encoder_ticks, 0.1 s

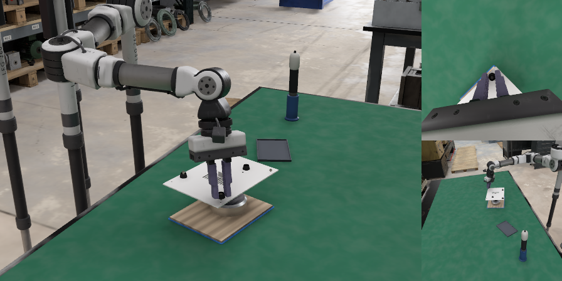R joints 84 82 -92 94 -111 80 56, 710 -362 123, 18 -18 -97, -71 -71 0, 16. Torso joints 689. Base. Camera 1153 -1236 670, -43 81 -40, 88 47 -1
3009,2976,997,3121,785,2957,2689,16,689,0,0,2048

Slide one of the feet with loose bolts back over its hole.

3008,2976,997,3116,784,2955,2686,11,689,0,0,2048
